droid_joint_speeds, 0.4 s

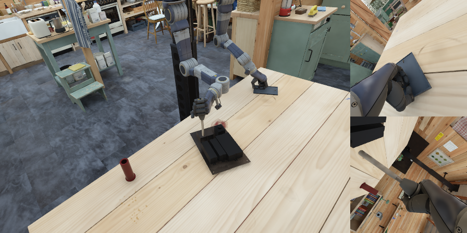R joints 8 19 4 70 -89 -71 4, 449 -514 993, -50 -87 -7, 87 -50 2, 0, tips 36 63 103, 20 35 71, 6 34 70, -9 31 65, -22 31 61. L joints -29 -7 6 86 -33 -60 66, 414 164 758, 0 0 -100, -86 -52 0, 2, tips 17 -34 106, 18 -59 107, 7 -43 74, -10 -40 66, -21 -39 60. Torso joints 676. Base. Camera 1006 -996 1562, -63 46 -62, 66 74 -12

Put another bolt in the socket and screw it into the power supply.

[0.00, 0.00, 0.00, 0.00, 0.00, 0.00, 0.00, 1.00, 0.000, 0.000, 0.000, 0.000, 0.000, 0.000, -0.004, 0.000, 0.002, 0.000, 0.000, 0.000, 0.000, 0.000, 0.000, 0.00, 0.00, 0.00, 0.02, 0.00, -0.01, 0.00, 1.00, 0.000, -0.010, 0.001, 0.002, 0.010, 0.002, 0.000, 0.000, 0.000, 0.000, 0.000, 0.000, 0.000, 0.000, 0.000, 0.000, 0.000, 0.000, 0.000]
